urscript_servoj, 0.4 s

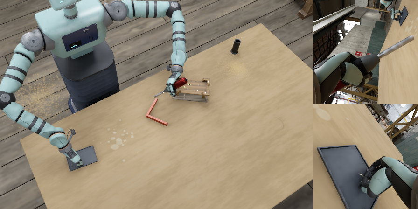R joints 70 64 -92 87 54 -32 68, 577 -295 -2, 0 0 -100, 98 18 0, 0, tips 15 33 88, 16 45 89, 6 36 57. L joints 49 81 -52 102 -24 12 68, 587 275 202, 68 -18 -71, -30 82 -49, 0, tips 12 -34 102, 17 -39 103, 4 -34 101. Torso joints 224. Base. Camera 1260 -231 1492, -44 27 -86, 51 86 0
servoj([1.2218, 1.1241, -1.5993, 1.5146, 0.9480, -0.5545, 1.1809]) # right
rq_move(255) # right
set_thumb([0.015, 0.033, 0.088]) # right
set_index([0.016, 0.045, 0.089]) # right
set_middle([0.006, 0.036, 0.057]) # right
servoj([0.8512, 1.4184, -0.9103, 1.7722, -0.4239, 0.2042, 1.1903]) # left
rq_move(255) # left
set_thumb([0.012, -0.034, 0.102]) # left
set_index([0.017, -0.039, 0.103]) # left
set_middle([0.004, -0.034, 0.101]) # left
set_torso([0.224])
set_base([0.000, 0.000, 0.0000])

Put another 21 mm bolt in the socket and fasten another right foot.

servoj([1.2199, 1.1233, -1.6004, 1.5136, 0.9473, -0.5534, 1.1803]) # right
set_thumb([0.016, 0.033, 0.088]) # right
set_index([0.016, 0.044, 0.090]) # right
set_middle([0.006, 0.037, 0.056]) # right
servoj([0.8831, 1.1885, -0.8891, 1.5348, -0.4377, 0.5569, 1.0736]) # left
set_thumb([0.016, -0.055, 0.093]) # left
set_index([0.015, -0.017, 0.088]) # left
set_middle([0.004, -0.032, 0.099]) # left
